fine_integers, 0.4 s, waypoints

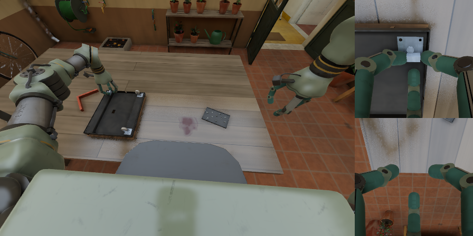R 382 -346 1020, 0 0 -100, 88 -48 0, 46, tips 0 -31 147, 26 16 147, -27 16 147. L 611 465 813, 0 5 -100, 87 49 2, 22, tips 0 19 146, 16 -10 145, -17 -10 146. Base. Camera 94 4 1361, 53 4 -85, 7 -100 0
38185,-34561,102042,-26985,-16032,-32,4583,0,-3110,14654,2649,1566,14664,-2660,1568,14659,61076,46479,81315,-15641,-26883,-683,2188,0,1934,14559,1558,-969,14490,-1659,-953,14575,0,0,0

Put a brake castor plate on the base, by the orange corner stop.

38224,-34521,102043,-26979,-16029,-37,4581,0,-3035,14646,2598,1535,14644,-2623,1508,14695,61060,46276,83075,-15650,-26892,-682,3330,0,2456,14645,2258,-1269,14690,-2100,-1202,14621,-2,-2,0
